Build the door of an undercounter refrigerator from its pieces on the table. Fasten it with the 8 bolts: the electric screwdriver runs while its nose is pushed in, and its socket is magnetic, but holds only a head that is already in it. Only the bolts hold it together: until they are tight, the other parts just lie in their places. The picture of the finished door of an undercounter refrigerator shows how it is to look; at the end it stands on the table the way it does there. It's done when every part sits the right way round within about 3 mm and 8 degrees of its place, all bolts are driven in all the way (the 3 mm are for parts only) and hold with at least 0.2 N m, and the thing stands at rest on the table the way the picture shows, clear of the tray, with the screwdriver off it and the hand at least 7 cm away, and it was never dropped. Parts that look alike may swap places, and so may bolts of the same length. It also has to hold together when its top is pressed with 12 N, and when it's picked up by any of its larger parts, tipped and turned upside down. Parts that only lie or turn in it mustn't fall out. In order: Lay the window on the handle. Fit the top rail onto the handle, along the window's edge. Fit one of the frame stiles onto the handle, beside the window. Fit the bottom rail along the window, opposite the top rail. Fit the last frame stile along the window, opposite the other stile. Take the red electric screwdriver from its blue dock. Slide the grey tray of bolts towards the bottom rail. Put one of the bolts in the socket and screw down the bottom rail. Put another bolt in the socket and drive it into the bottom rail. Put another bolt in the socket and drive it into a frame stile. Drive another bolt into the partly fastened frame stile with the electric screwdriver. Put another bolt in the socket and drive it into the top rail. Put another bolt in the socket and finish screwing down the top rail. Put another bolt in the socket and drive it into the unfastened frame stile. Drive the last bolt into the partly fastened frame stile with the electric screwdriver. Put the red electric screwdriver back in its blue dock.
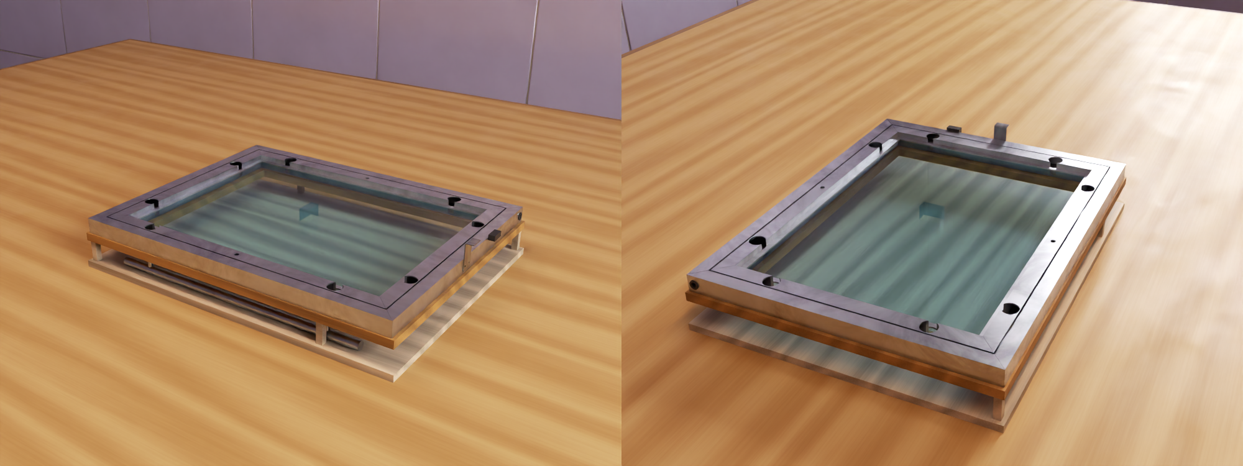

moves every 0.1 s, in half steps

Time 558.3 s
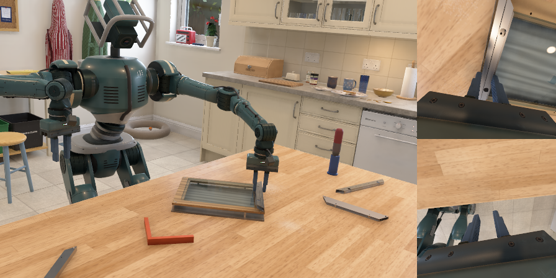C516 R389610550500600499443500418030e315558562 L553642588500600500400500509023e522572655

L503502500
L501502501
hold
L500502503
L497504503
hold
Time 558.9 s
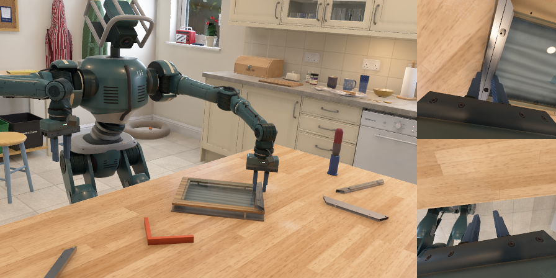C516 R389610550500600499443500418030e315558562 L553642588500600500400500508023e522572656

hold
L497504500
L497506500
hold
L499508501
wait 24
L500504500
L500500500501500501514
L500500500501500501513
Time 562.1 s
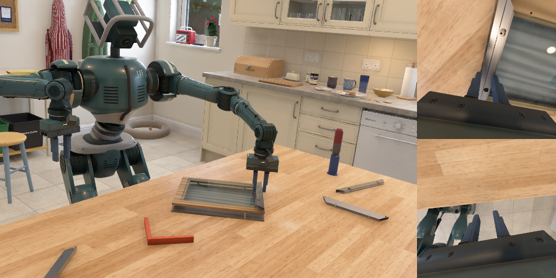C516 R389610550500600499443500418030e315558562 L553642588500600500400500508028e522572655

hold
hold
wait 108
R500502497500500500519
R504504489500504500500 L500494500
R507508478499508499500 L500488500
